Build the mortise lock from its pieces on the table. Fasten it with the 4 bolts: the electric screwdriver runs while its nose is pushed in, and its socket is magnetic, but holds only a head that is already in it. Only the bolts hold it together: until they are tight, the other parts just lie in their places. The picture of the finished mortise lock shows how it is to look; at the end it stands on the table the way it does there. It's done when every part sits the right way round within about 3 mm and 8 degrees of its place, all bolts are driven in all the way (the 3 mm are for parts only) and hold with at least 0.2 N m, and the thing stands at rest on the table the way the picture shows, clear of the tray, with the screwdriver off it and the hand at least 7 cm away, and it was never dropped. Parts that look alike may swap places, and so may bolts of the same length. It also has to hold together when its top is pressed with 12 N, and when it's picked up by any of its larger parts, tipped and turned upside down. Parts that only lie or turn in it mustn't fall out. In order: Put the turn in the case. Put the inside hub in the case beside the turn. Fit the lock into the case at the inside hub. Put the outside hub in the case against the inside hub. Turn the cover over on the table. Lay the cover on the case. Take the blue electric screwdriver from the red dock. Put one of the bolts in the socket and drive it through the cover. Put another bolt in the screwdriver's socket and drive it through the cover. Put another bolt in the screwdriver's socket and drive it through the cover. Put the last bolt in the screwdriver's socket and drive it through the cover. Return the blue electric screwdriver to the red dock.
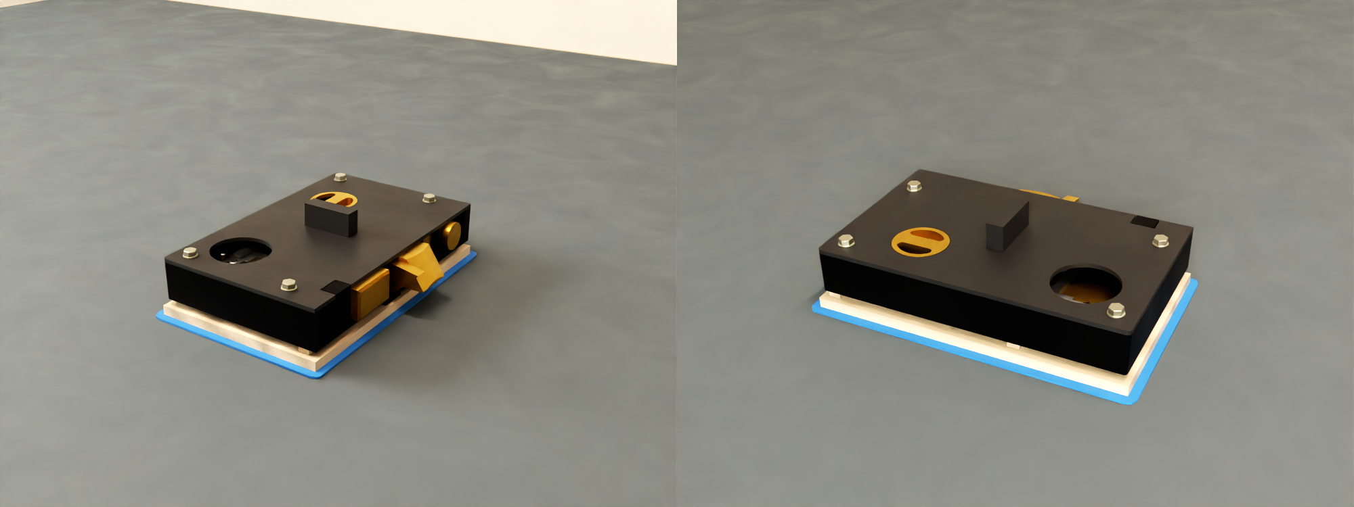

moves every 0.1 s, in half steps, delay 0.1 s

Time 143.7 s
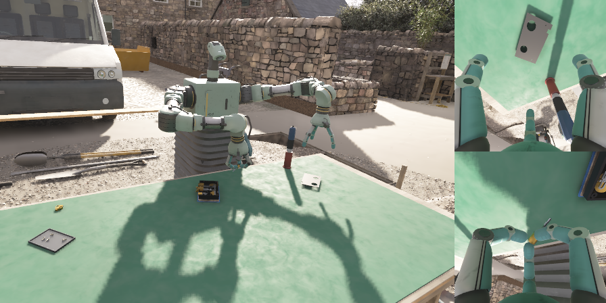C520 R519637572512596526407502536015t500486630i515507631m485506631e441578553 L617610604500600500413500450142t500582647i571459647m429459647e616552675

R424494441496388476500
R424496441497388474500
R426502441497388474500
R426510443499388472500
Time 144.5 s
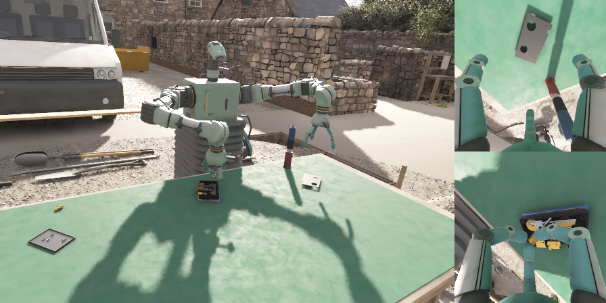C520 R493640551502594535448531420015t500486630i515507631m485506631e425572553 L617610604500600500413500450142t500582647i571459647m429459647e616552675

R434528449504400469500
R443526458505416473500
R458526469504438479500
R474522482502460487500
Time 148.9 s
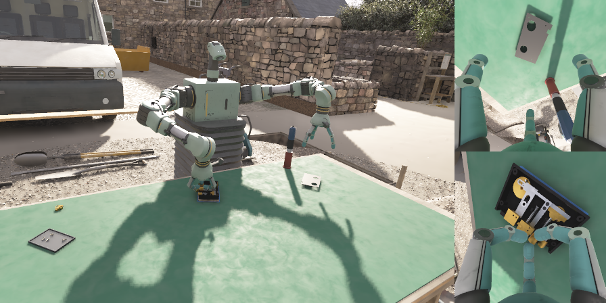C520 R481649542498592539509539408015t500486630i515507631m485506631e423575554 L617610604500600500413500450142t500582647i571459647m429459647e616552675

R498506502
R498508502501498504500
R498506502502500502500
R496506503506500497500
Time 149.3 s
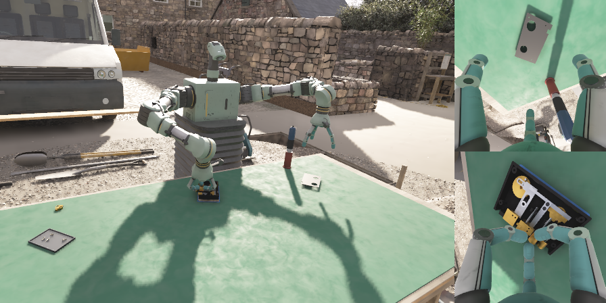C520 R481651542496592539510539408015t500486630i515507631m485506631e425575553 L617610604500600500413500450142t500582647i571459647m429459647e616552675

R496504501507500495500
R496504501507500493500
R496502501507500495500
R496502501507500495500
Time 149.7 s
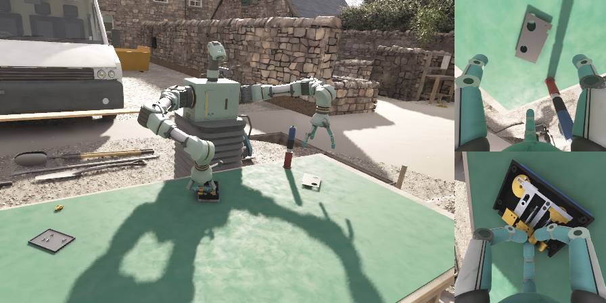C520 R481652542499590543511542410015t500486630i515507631m485506631e424577553 L617610604500600500413500450142t500582647i571459647m429459647e616552675

R498500502
R500500502504500497500
R502498502
R502498502
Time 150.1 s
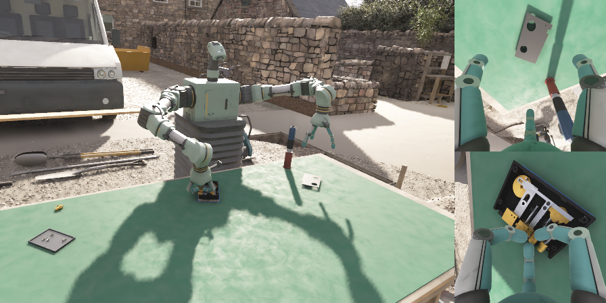C520 R481652542501589545512545411015t500486630i515507631m485506631e425578553 L617610604500600500413500450142t500582647i571459647m429459647e616552675

R505498503498500500500
hold
R503498504498500498500
R498500502498500498500
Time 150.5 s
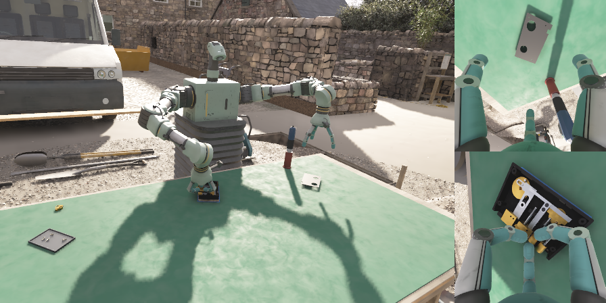C520 R481652542501589545512545411015t500486630i515507631m485506631e425578553 L617610604500600500413500450142t500582647i571459647m429459647e616552675

R496500503
R494500501498500498500
R496500503498500498500
R498500502495500497500
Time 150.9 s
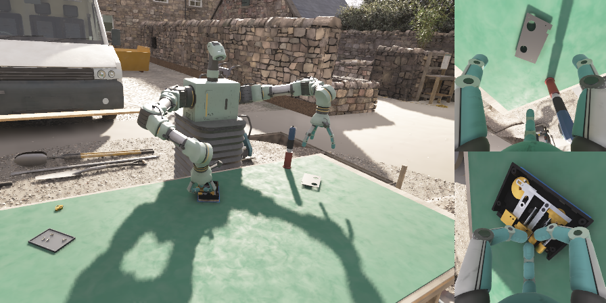C520 R481653542502590544512543411015t500486630i515507631m485506631e423578554 L617610604500600500413500450142t500582647i571459647m429459647e616552675

R501500504493500497500
R501500504491500498500
R501500504491500498500
R499500504491500498500
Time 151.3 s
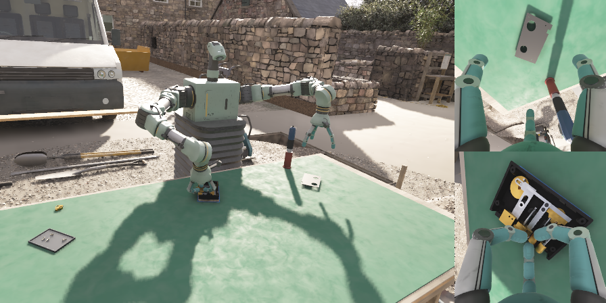C520 R481653542503592540513539409015t500486630i515506631m485505631e421578554 L617610604500600500413500450142t500582647i571459647m429459647e616552675

R498500502492500500500
hold
hold
hold
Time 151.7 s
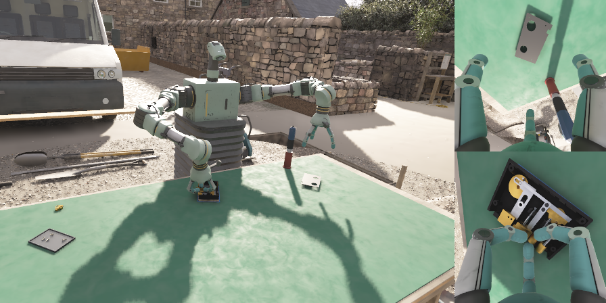C520 R481653542504593536513536407015t500486630i515506630m485505631e420578554 L617610604500600500413500450142t500582647i571459647m429459647e616552675

hold
hold
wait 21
Rt500497502i499502502m500503502
Rt500497503i499503503m501504503
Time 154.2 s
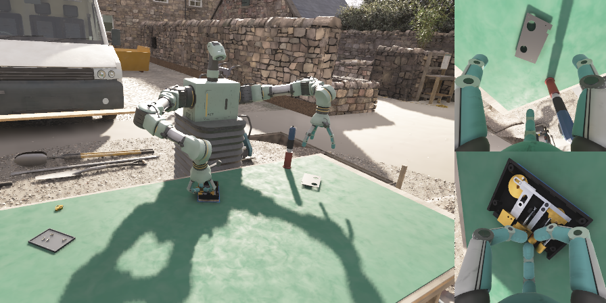C520 R481653542504593536513536407015t500486630i515506631m485505631e420578554 L617610604500600500413500450142t500582647i571459647m429459647e616552675

Rt500494502i503505503m497507502
Ri504506502m497506501
Ri505506502m497506500
hold
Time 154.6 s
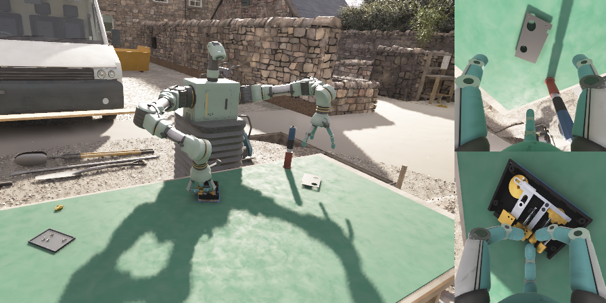C520 R481653542504593536513535407024t500480632i516509632m482512633e420577554 L617610604500600500413500450142t500582647i571459647m429459647e616552675

Rt500497500i507506502m498502499
Rm498501500
Ri507506503m498500500
Ri507505503m500498500
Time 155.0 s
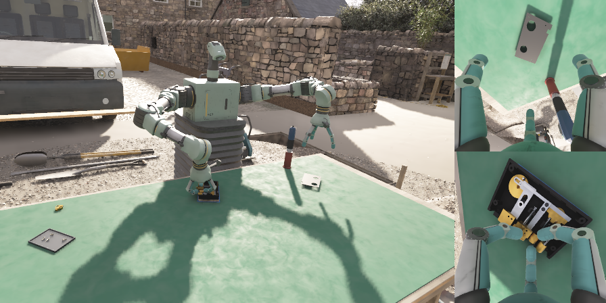C520 R481653542504593536513535407030t500477632i519512631m480513633e420577554 L617610604500600500413500450142t500582647i571459647m429459647e616552675

hold
Ri506504504
Ri506504504
R501496504
R501490504t500495500i511507504m496502500
R501480504i512507504
R500468502t500495500i513507503m495503500
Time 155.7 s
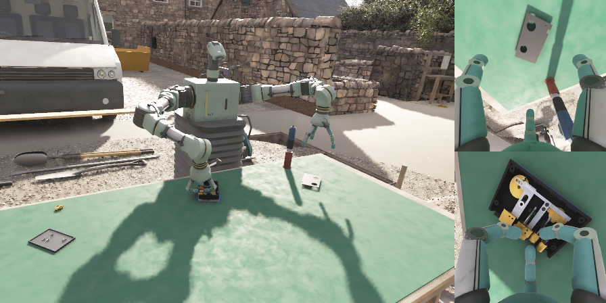C520 R481652542504593536513535407039t500473632i525516634m478513633e420577554 L617610604500600500413500450142t500582647i571459647m429459647e616552675

R498458502t500497500i509504501
R498454502i500499498
R498462502i495496498
R498472502i494496498m499500500
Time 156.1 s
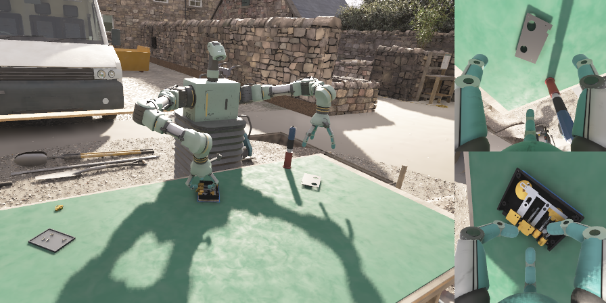C520 R481645542504593536513535407047t500470632i530518634m475515633e419573554 L617610604500600500413500450142t500582647i571459647m429459647e616552675

hold
hold
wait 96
R498492502
R498486502
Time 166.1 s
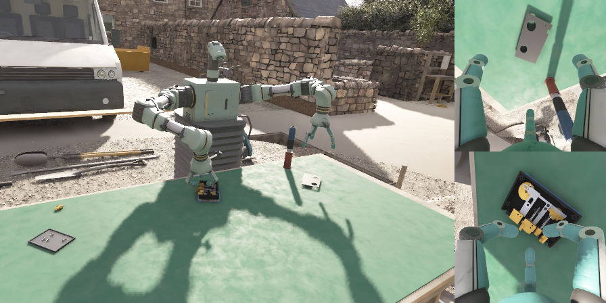C520 R481644542504593536513536407044t500470632i527515633m474515633e419572554 L617610604500600500413500450142t500582647i571459647m429459647e616552675

R498478502
R498474502
R498472502
R500474502
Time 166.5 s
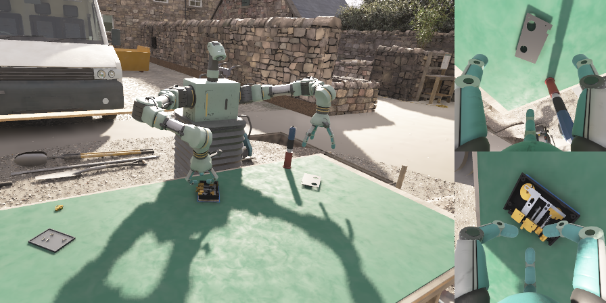C520 R481640542504593536513536407044t500470632i527515633m474515633e418570555 L617610604500600500413500450142t500582647i571459647m429459647e616552675

R500478502
hold
hold
hold
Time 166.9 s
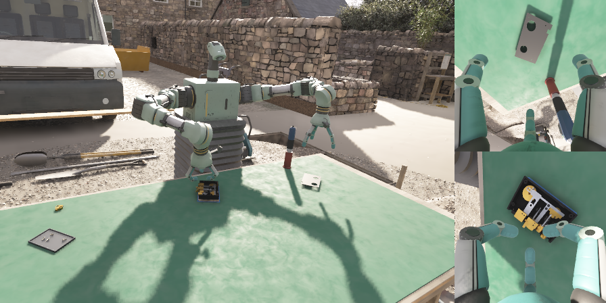C520 R481637542504593536513536407044t500470632i527515633m474515633e418569555 L617610604500600500413500450142t500582647i571459647m429459647e616552675

R498498502
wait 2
B500493500
B499481500
B498466500
B498453500
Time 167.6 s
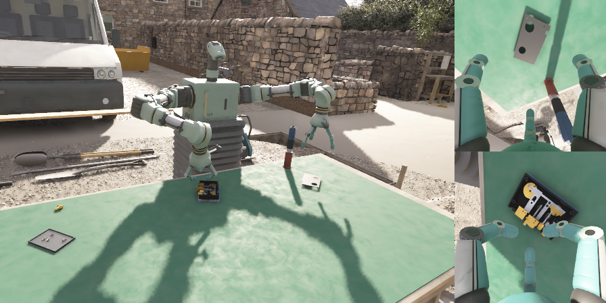C520 R477637540503593536513535407044t500470632i527515633m474515633e412569552 L613611602499600500413499450142t500582647i571459647m429459647e611552672

B498442500
B497435500
B497433500
B497436500
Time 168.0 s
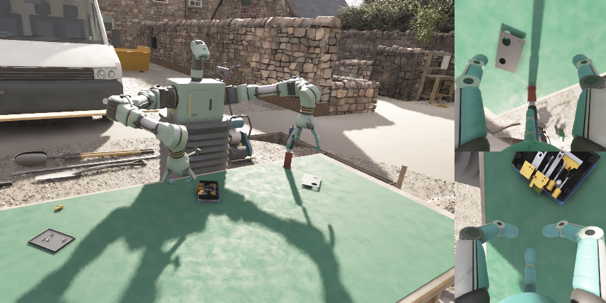C520 R453638528504593537513536408044t500470632i527515633m474515633e391569541 L589610590500600500413500450142t500582647i571459647m429459647e589552661

B498442501
B498452500
B499464500
B499480500
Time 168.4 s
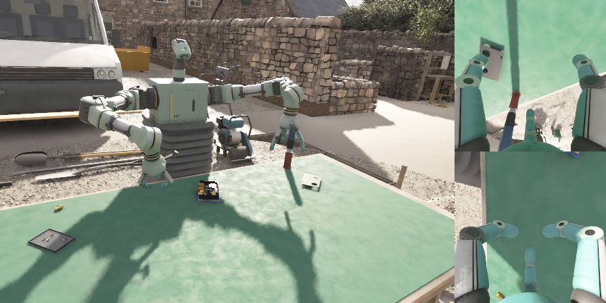C520 R435638518504593537513536408044t500470632i527515633m474515633e373569531 L571610580500600501413501450142t500582647i571459647m429459647e572552652

hold
hold
hold
hold
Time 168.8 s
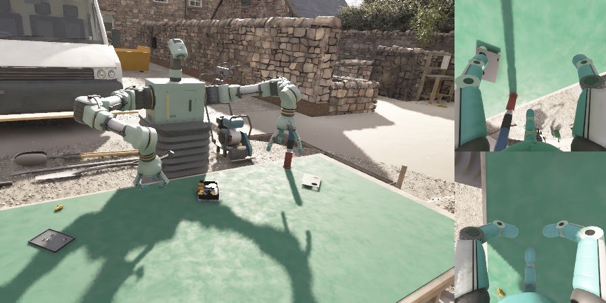C520 R436637518503593536513535407044t500470632i527515633m474515633e372569530 L572610581500600500414500450142t500582647i571459647m429459647e570552651

hold
hold
hold
hold
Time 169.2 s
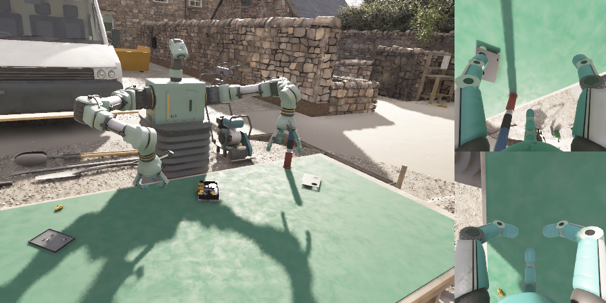C520 R435637518504593536513536407044t500470632i527515633m474515633e372569530 L571610580500600500413500450142t500582647i571459647m429459647e570552651

hold
hold
hold
hold
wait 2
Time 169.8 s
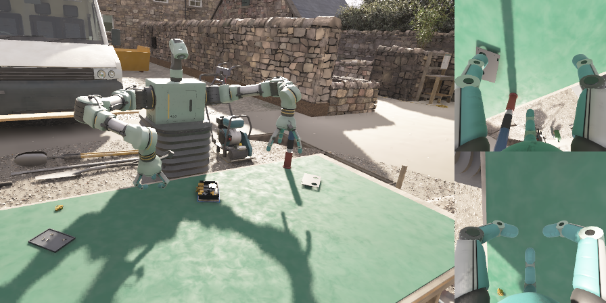C520 R435637518504593536513536407044t500470632i527515633m474515633e372569530 L571610580500600500413500450142t500582647i571459647m429459647e570552651

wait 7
R494498501500506502500
R488496500499514506500
R473494495498532513500
R458492492496554521500
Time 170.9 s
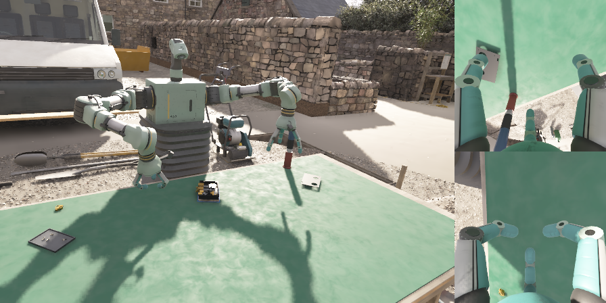C520 R434637518503593536508536407044t500470632i527515633m474515633e370569531 L571610580500600500413500450142t500582647i571459647m429459647e570552651

R443490488495576527500
R430490487494594534500t500498500m499501500
R424490484494602536500t500499500
R421490482493608536500
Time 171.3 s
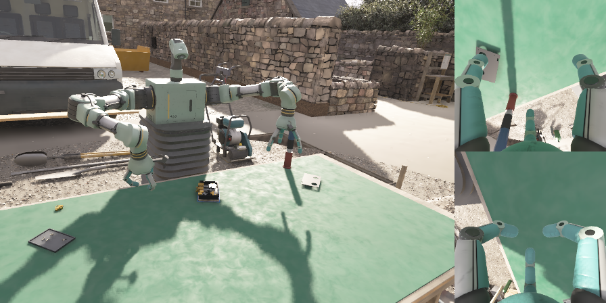C520 R424636515503595532460530413045t500469632i527515633m474515633e361568533 L571610580500600500413500450142t500582647i571459647m429459647e570552651

R421490482494608534500
R421492482492610532500
R419494483493610530500
R420496485493610530500
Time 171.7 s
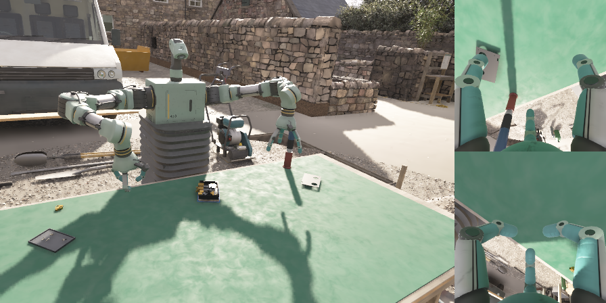C520 R410635511503597526411514457046t500469632i527515633m473516633e350568538 L571610580500600500413500450142t500582647i571459647m429459647e570552651

R419496483493610528500
R421498482493610528500
R421500482492610524500
R422500484492612522500
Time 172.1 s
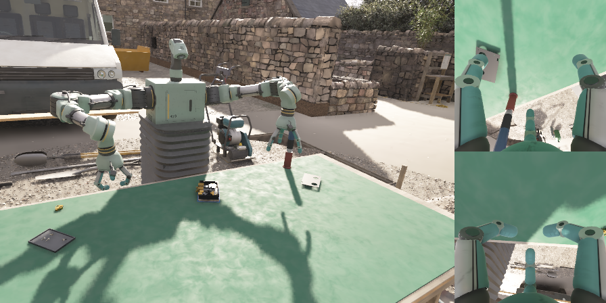C520 R396635507502598520402498521046t500469632i527515633m473516633e341569543 L571610580500600500413500450142t500582647i571459647m429459647e570552651

R422500484492612520500
R422500484492612520500
R422506484491612518500
R422510484491612516500
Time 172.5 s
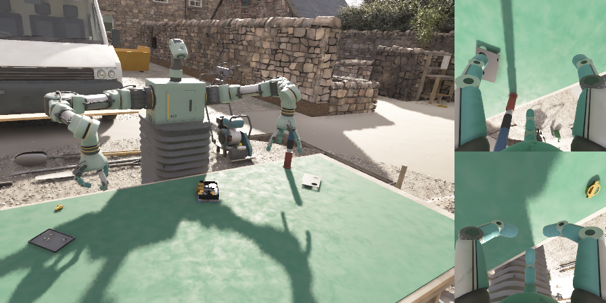C520 R382636504502599514438490578046t500469632i527515633m473516633e333571549 L571610580500600500413500450142t500582647i571459647m429459647e570552651

R421518482490612514500
R421524482492612512500
R421530482492614510500
R421532482491614508500
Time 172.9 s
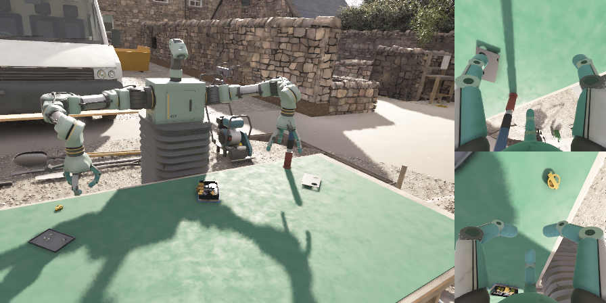C520 R369639500501600508501492600046t500469632i527515633m473516633e327574554 L571610580500600500413500450142t500582647i571459647m429459647e570552651

R426530483491608508500
R434526484491598506500
R447520488493578503500
R464514491494554501500
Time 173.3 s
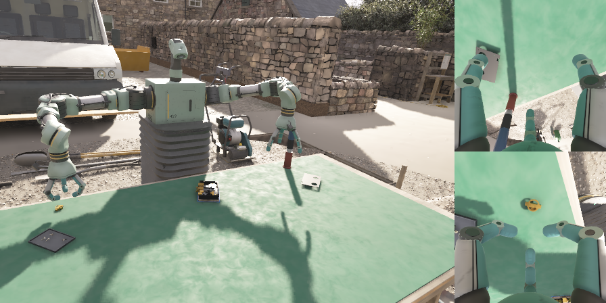C520 R356645497500600503561498579046t500469632i527515633m473516633e323576558 L571610580500600500413500450142t500582647i571459647m429459647e570552651

R479506496496530501500
R492500500498514500500
hold
hold
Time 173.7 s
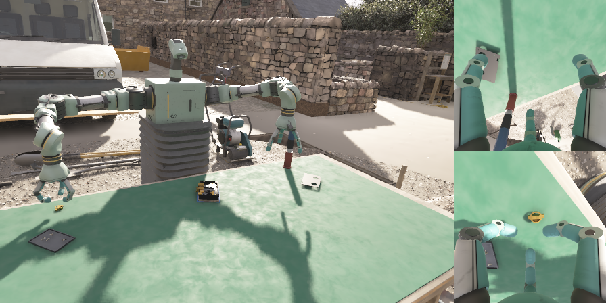C520 R352647495501600500575499566046t500469632i527515633m473516633e322576559 L571610580500600500413500450142t500582647i571459647m429459647e570552651

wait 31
R500494502
R500490502
R500482502500498500500
R498472502500494500500
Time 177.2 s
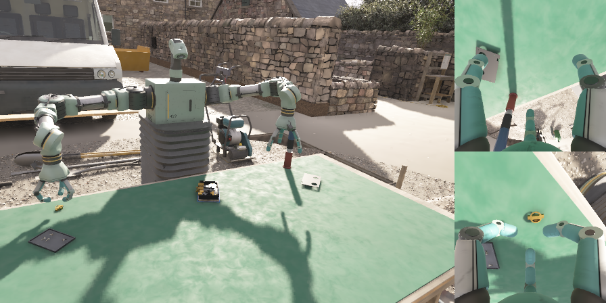C520 R352646495501600501575499566046t500469632i527515633m473516633e322576559 L571610580500600500413500450142t500582647i571459647m429459647e570552651

R498466502500484500500
R497466505498466500500
R495474505498444500500
R493486507500420500500
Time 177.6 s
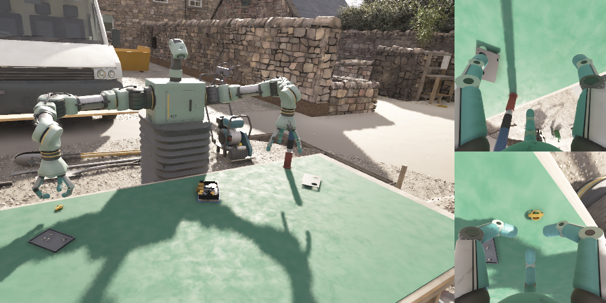C520 R352641496500600500566499575046t500469632i527515633m473516633e321575560 L571610580500600500413500450142t500582647i571459647m429459647e570552651

R493496507500402500500
R494502509500392500500e500494500
R492506510500390500500
R492506510498388500500
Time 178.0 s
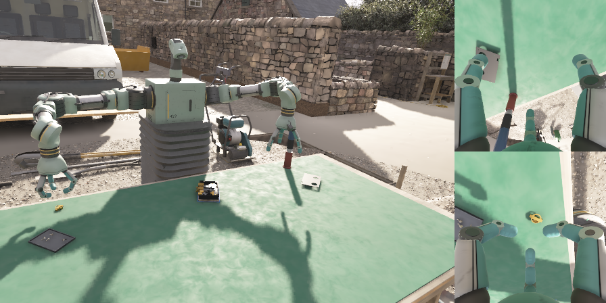C520 R350641497500600500514500599046t500469632i527515633m473516633e321574560 L571610580500600500413500450142t500582647i571459647m429459647e570551651

R492508510498388500500
R494506509498388500500
R493504507500390500500
R493504507500390500500
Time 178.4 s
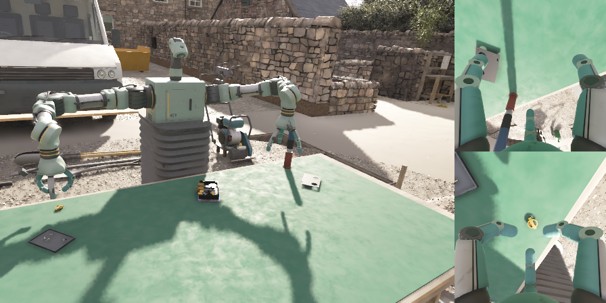C520 R349643498500600500449500586046t500469632i527515633m473516633e320574562 L571610580500600500413500450142t500582647i571459647m429459647e570551651

R492504510500388500500
R492504510500388502500
R492504510500388502500
R493506507500388500500
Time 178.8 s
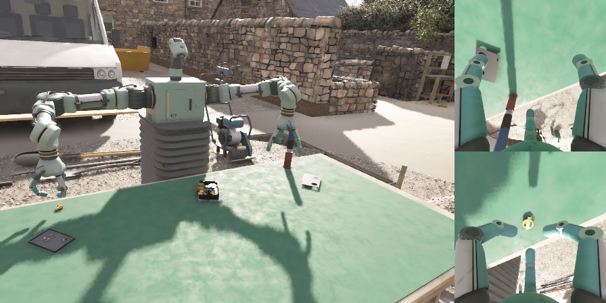C520 R347644499500600500407500536046t500469632i527515633m473516633e319574563 L571610580500600500413500450142t500582647i571459647m429459647e570551651

R493506507500388500500
R494506509500388500500
R494504509498392500500
R493504507500402500500
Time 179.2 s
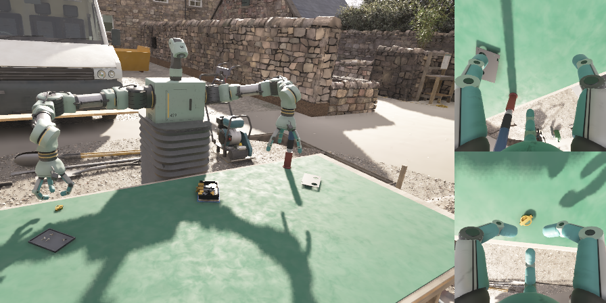C520 R346646500499600500405499470046t500469632i527515633m473516633e318574564 L571610580500600500413500450142t500582647i571459647m429459647e570551651

R493502507500418500500
R497500505500442500500
R499498504500464500500
hold
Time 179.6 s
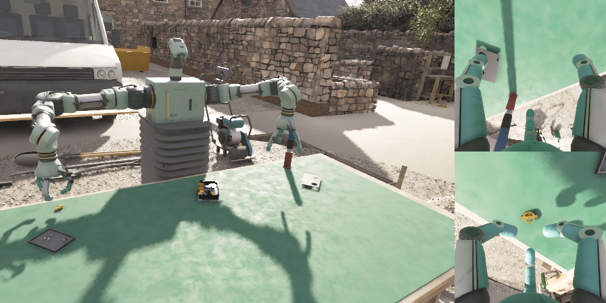C520 R345647500500600499428499430046t500469632i527515633m473516633e317574565 L571610580500600500413500450142t500582647i571459647m429459647e570551651

R500498502500494500500
R500498502
hold
hold
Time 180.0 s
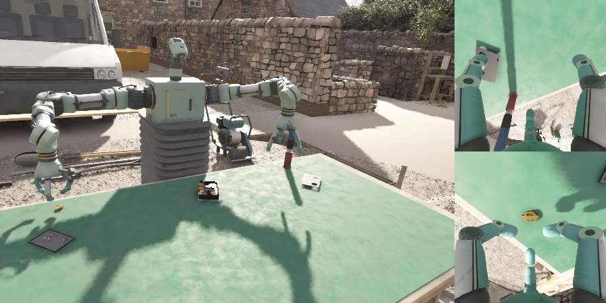C520 R345647500500600499432499427046t500469632i527515633m473516633e317574565 L571610580500600500413500450142t500582647i571459647m429459647e570551651

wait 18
R501500504
R501506504
R501520504500498502500
R500532502
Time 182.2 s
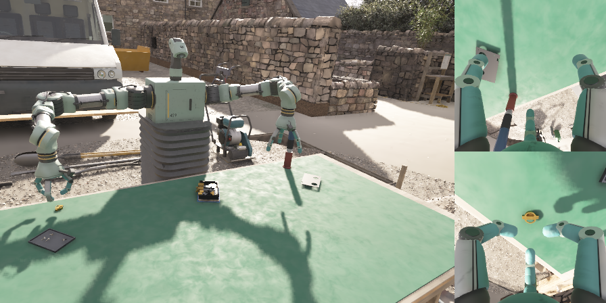C520 R345648501500600499432499427046t500469632i527515633m473516633e317575564 L571610580500600500413500450142t500582647i571459647m429459647e570551651

R500540502
R500542502
R500536502
R500528502
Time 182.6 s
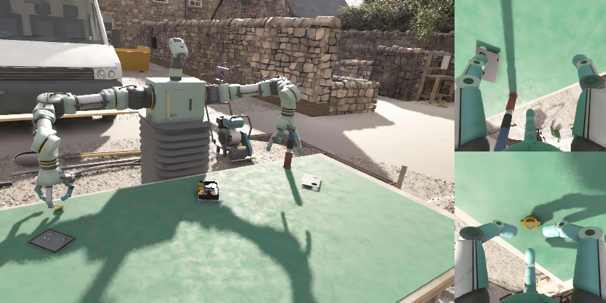C520 R345656501499600500432499426046t500469632i527515633m473516633e319576563 L571610580500600500413500450142t500582647i571459647m429459647e570551651

R500516502
R502508502
hold
hold
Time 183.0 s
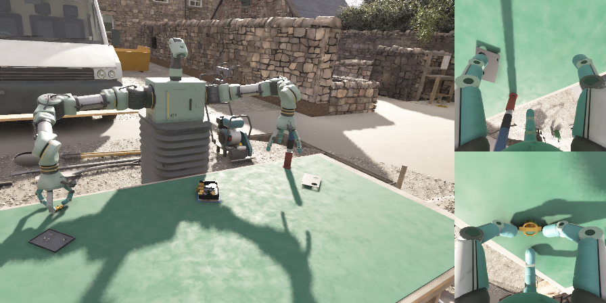C520 R345659500499600500432499426046t500469632i527515633m473516633e319577562 L571610580500600500413500450142t500582647i571459647m429459647e570551651

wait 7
R501498504
Rt500502500i498499500m502499500
R501500504t500501500i497498499m503498499
R500500502500498498500t500502499i494497497m506497497
R500500502t500503499i494497498m506497498
Rt500504498i495497498m505497498
